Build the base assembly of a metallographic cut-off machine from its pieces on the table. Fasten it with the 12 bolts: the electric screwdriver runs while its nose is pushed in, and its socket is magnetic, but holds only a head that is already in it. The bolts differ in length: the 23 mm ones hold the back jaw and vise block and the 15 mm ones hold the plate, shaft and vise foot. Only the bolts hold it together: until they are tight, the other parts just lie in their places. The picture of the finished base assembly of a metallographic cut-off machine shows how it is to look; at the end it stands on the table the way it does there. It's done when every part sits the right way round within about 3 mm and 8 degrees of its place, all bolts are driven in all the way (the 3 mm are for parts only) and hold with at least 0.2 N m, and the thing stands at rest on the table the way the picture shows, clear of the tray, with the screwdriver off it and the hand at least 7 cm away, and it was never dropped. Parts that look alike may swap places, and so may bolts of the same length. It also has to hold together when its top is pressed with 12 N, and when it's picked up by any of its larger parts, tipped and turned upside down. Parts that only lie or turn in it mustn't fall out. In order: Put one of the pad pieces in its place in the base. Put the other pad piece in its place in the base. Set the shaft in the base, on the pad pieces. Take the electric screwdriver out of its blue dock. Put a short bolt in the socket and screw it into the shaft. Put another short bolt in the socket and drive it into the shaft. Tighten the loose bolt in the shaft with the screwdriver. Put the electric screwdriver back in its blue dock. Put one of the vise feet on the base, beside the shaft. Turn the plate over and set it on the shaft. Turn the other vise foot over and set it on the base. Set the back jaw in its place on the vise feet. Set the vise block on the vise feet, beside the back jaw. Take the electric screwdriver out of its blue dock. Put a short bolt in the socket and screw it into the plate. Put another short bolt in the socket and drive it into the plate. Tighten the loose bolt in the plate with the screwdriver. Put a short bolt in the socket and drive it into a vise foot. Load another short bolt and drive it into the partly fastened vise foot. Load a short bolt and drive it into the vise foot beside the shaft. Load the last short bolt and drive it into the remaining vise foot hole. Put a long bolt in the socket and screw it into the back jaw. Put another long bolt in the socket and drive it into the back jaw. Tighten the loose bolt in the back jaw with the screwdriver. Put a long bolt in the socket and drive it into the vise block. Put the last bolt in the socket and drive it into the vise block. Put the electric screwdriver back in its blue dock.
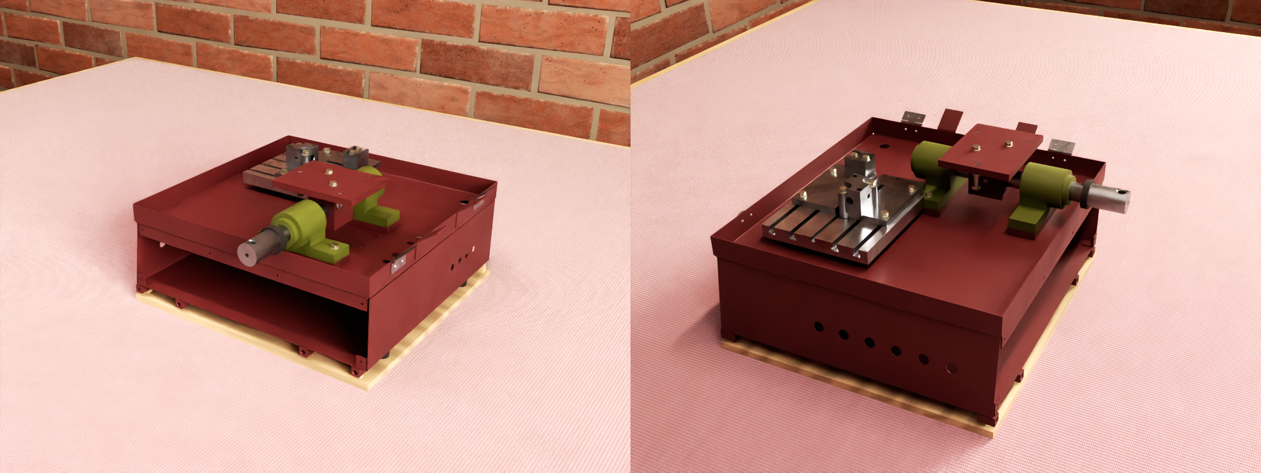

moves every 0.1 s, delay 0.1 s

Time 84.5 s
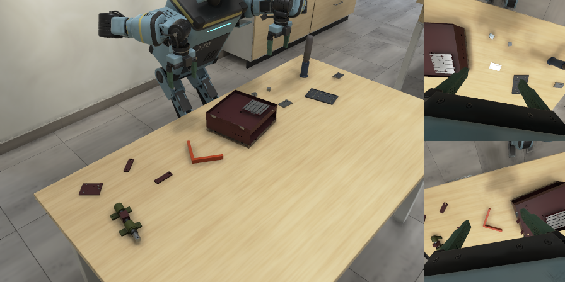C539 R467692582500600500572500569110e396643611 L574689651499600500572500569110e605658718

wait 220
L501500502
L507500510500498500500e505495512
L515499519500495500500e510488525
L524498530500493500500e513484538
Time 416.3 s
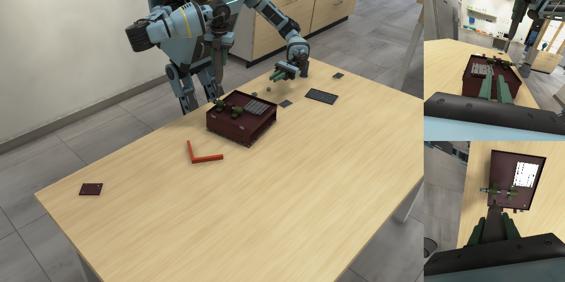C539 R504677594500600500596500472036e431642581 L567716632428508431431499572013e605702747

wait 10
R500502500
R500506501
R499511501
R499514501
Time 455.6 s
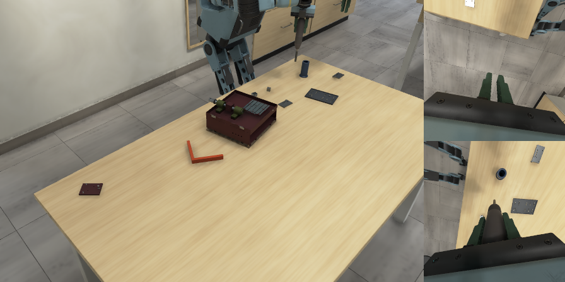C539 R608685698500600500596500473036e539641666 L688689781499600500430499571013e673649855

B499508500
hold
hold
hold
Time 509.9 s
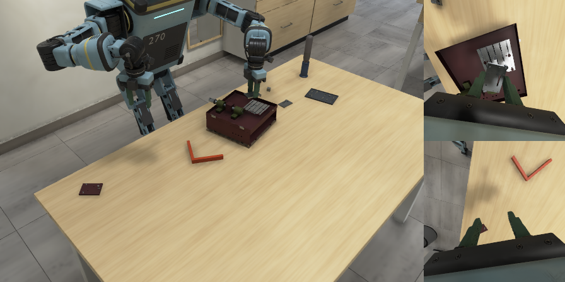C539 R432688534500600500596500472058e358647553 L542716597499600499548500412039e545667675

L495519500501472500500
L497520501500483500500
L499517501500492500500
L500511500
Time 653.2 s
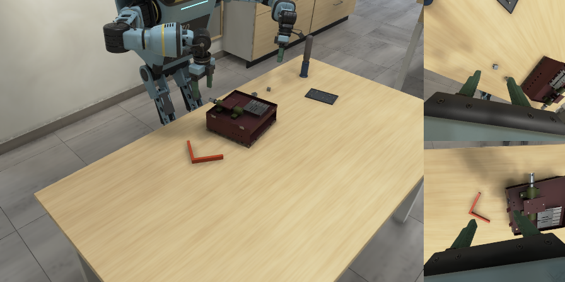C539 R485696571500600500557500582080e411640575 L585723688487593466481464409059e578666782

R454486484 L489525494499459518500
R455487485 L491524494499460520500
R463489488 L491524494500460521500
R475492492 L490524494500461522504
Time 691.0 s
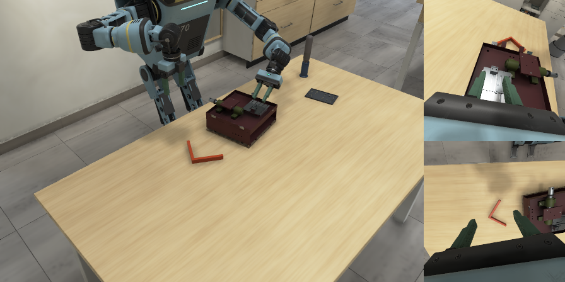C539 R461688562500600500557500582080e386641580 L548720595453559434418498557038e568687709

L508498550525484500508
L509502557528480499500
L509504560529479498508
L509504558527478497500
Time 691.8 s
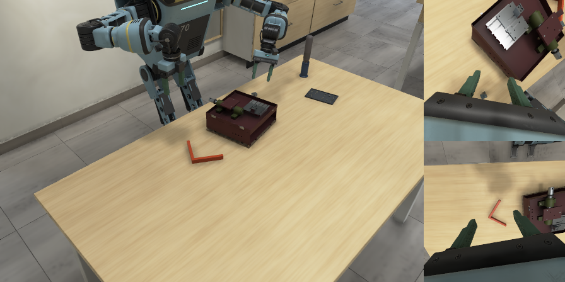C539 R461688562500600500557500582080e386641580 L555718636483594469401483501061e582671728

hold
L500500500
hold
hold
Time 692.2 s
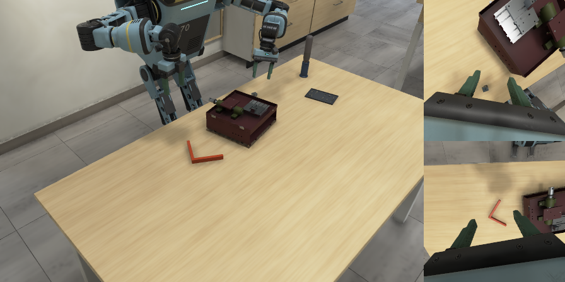C539 R461688562500600500557500582080e386641580 L555718639486595473401485497061e583670728

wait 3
B500498500
B500491500
B500482500
B499476500
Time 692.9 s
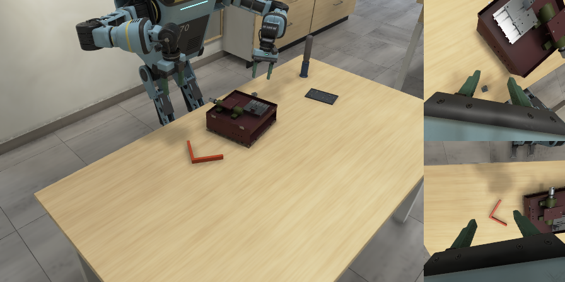C539 R459688561500600500557500582080e385641579 L554718637486595473401484497061e582670727

B499476501
B500480501
B500488500
hold
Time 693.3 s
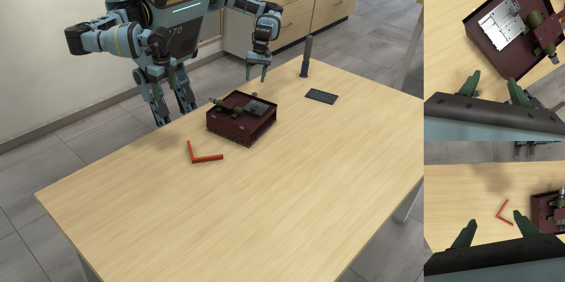C539 R452688554500600500557500582080e378641572 L547718630486595473401485497061e575670721

hold
hold
hold
hold
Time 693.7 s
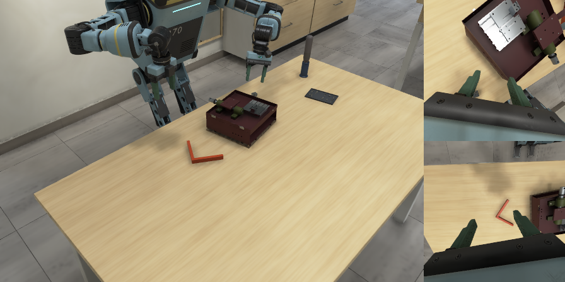C539 R452688554500600500557500582080e377641571 L547718631486595473401485497061e574670720

hold
hold
hold
hold
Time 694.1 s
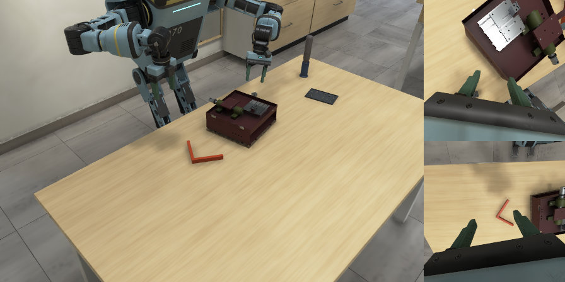C539 R452688554500600500557500582080e377641571 L547718630486595473401485497061e574670720

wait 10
L500501501
L501506507503497499500
L503514516506493498500
L504522525509489496500
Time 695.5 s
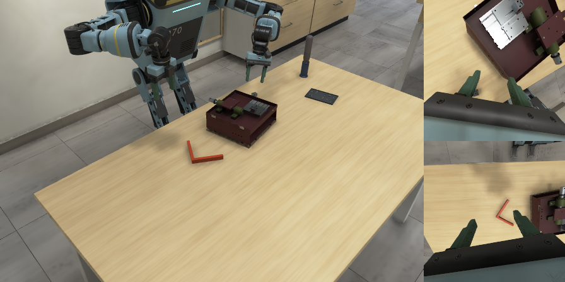C539 R452688554500600500557500582080e377641571 L547720632488596475401486493061e574671720

L505529532511486494500
L505532535512485493500
L505534536513484492500
L505533536512484492500
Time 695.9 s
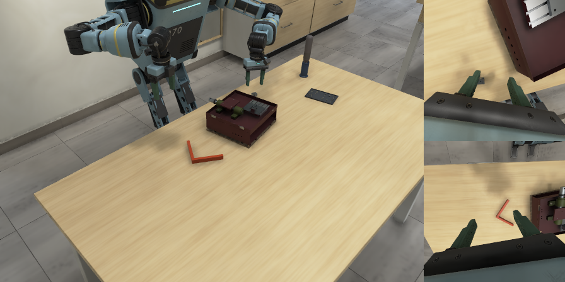C539 R452688554500600500557500582080e377641571 L549733646500600491404497471061e574673724

L505530533510486492500
L503522526507489493500
L502514517505493495500
L501507508503496498500
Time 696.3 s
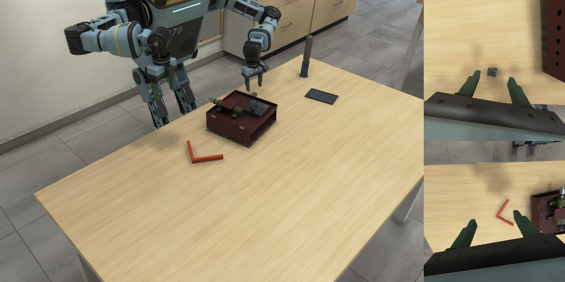C539 R452688554500600500557500582080e377641571 L551744659512599505412512454061e573678727

hold
hold
hold
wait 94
L500500500500500500481
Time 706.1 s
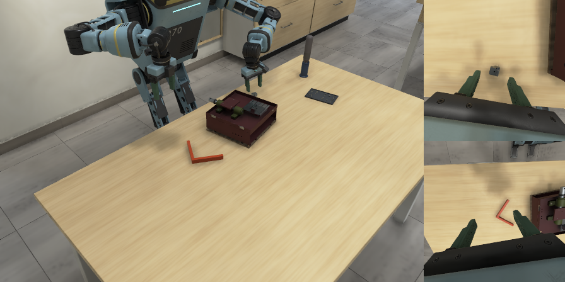C539 R452688554500600500557500582080e377641571 L551745660512599507413514452061e572679727

L500504500
L501510500500500500483
L502514500
L502514500
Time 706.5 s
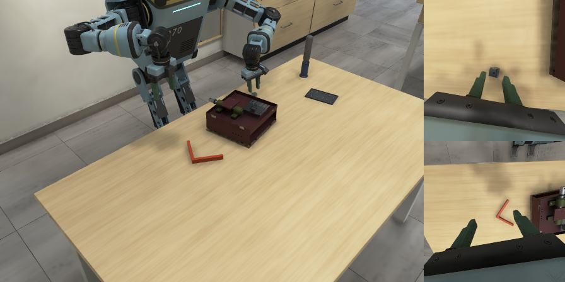C539 R452688554500600500557500582080e377641571 L551748660512599507413514452037e572680727

L501510501
L501504501
hold
hold
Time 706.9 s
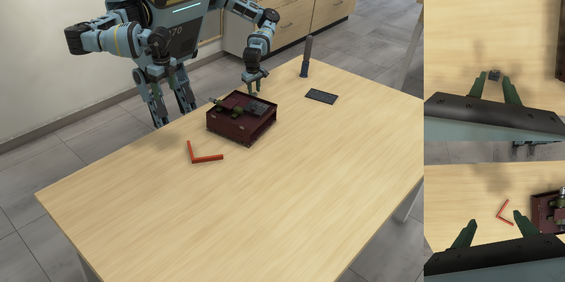C539 R452688554500600500557500582080e377641571 L552751660512599507413514452037e571681728

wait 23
L500504500
L501510501
L502511501
L501508500
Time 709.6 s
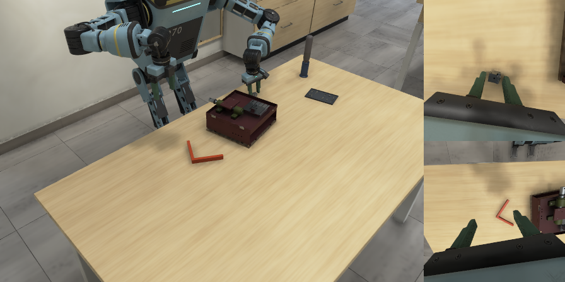C539 R452688554500600500557500582080e377641571 L552754661512599507413514452037e571682728

L501504499
L500503500
hold
hold
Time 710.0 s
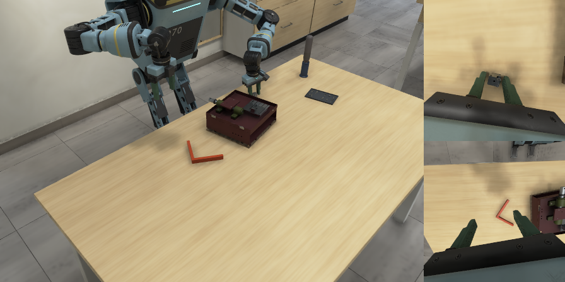C539 R452688554500600500557500582080e377641571 L552756661512599507413514452037e571683728

L500500500500500500464
hold
hold
hold
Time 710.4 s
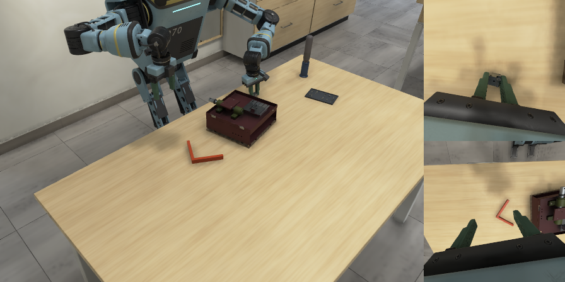C539 R452688554500600500557500582080e377641571 L552756661512599507413514452024e571683728

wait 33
L500494500500498500500
L500485499500496500500
L500484499499487500500e503493499
L500491499499474501500
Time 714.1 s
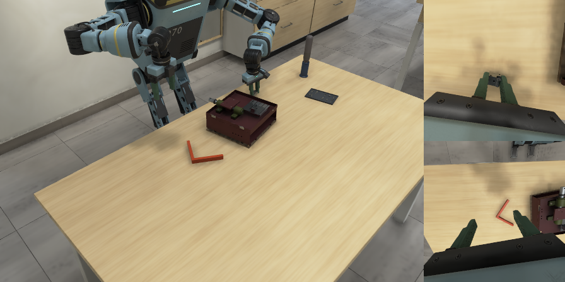C539 R452688554500600500557500582080e377641571 L552752660512599507416514448024e571682728

L500497500500466501500
L500499501501462501500
L501503501501465500500
L501508500501472500500
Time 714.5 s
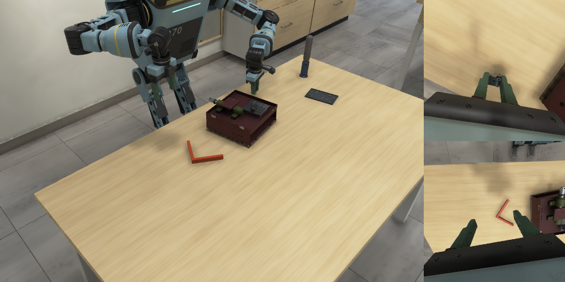C539 R452688554500600500557500582080e377641571 L553750661506599512452513413024e571683727

L501511500501482499500
L500512500
L500510500500498500500
L500505500
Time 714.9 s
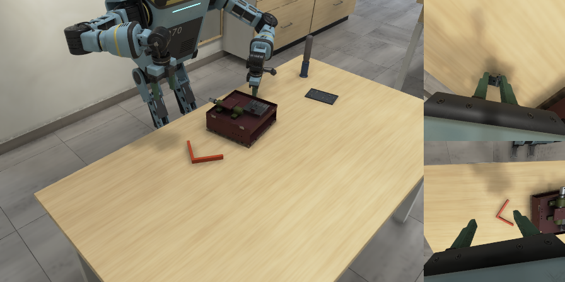C539 R452688554500600500557500582080e377641571 L553755661504599514472515405024e569687727

hold
L499501500
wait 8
L499501500500500500515
L499501500500500500506
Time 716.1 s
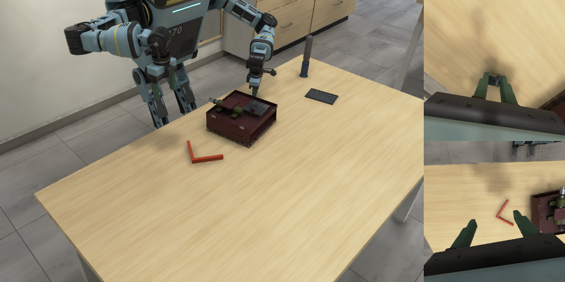C539 R452688554500600500557500582080e377641571 L553756661503599514473515405024e568687727

hold
L500494499500500500495
L500486498500500500510
L500482497
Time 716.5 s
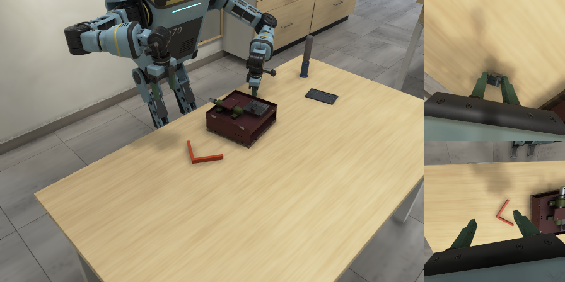C539 R452688554500600500557500582080e377641571 L553755660503599514473515405031e568687727

L500483497
L500489498
hold
hold
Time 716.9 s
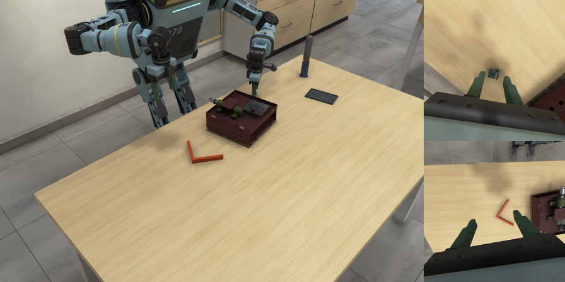C539 R452688554500600500557500582080e377641571 L552749659504599514473515405040e570685726

hold
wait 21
L500500500501500502505
L502500499502499508500
L505500498504498514500
